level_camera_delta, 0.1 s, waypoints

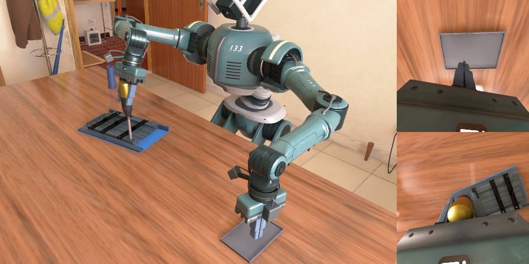R -245 461 1019, -22 94 -25, -75 -1 66, 37. L 153 600 560, 0 100 0, 86 0 50, 2. Base. Camera 647, 1 50 87, 100 -2 0

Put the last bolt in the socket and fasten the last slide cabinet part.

R501495500500499500463 L500489501501502501498 B500500500
